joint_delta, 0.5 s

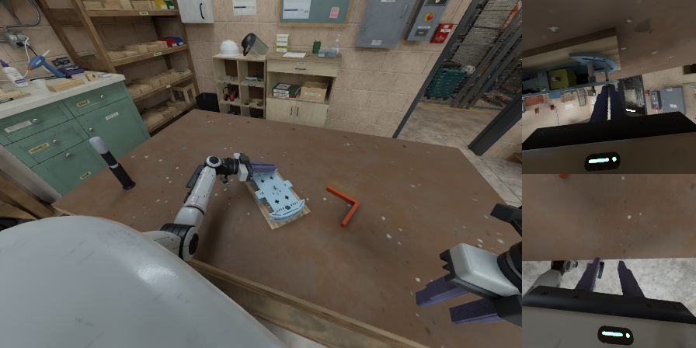R joints 105 51 -108 120 -85 80 62, 386 -205 143, 0 0 -100, 9 -100 0, 44. L joints 25 14 25 63 71 -67 99, 655 322 56, 76 -57 -31, 60 80 2, 6. Torso joints 343. Base. Head 33 43. Camera 139 45 558, 61 40 -68, 54 -84 0

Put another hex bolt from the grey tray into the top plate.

L493499502508501500501494 B500500500
